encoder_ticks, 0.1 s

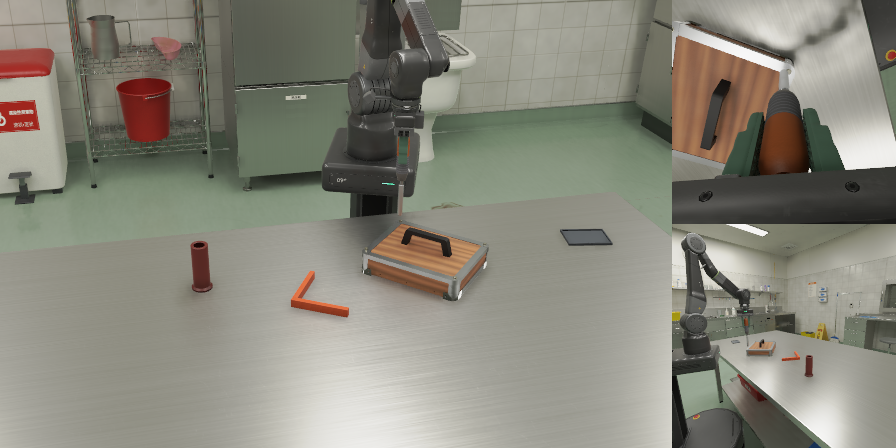R joints -30 15 112 0 52 117, 370 104 238, 0 1 -100, -100 -5 0, 30. Torso joints 474. Base. Camera 2184 189 1005, -88 -12 -47, -14 99 1
1707,2222,3325,2048,2642,3380,30,474,0,0,2048

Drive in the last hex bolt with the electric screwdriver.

1758,2249,3270,2047,2672,3330,0,474,0,0,2048
